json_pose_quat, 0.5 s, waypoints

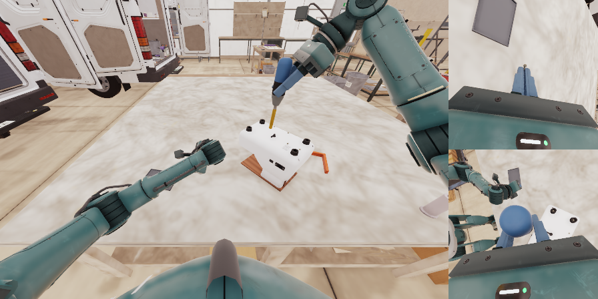R 539 -148 409, 9 61 -79, 99 -15 0, 36. L 561 131 110, 54 47 -70, 83 -18 52, 2. Base. Head 0 40. Camera 115 0 546, 77 0 -64, 0 -100 0
{"right": {"position": [0.539, -0.148, 0.409], "rotation": [0.214, -0.716, -0.617, -0.246], "gripper": 0.036}, "left": {"position": [0.561, 0.131, 0.110], "rotation": [0.017, 0.663, 0.639, 0.389], "gripper": 0.002}, "base": [0.000, 0.000, 0.000], "head": [0.001, 0.698]}

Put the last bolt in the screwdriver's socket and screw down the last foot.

{"right": {"position": [0.559, -0.068, 0.412], "rotation": [0.214, -0.716, -0.616, -0.248], "gripper": 0.026}, "left": {"position": [0.561, 0.059, 0.132], "rotation": [0.022, 0.749, 0.394, 0.532], "gripper": 0.000}}
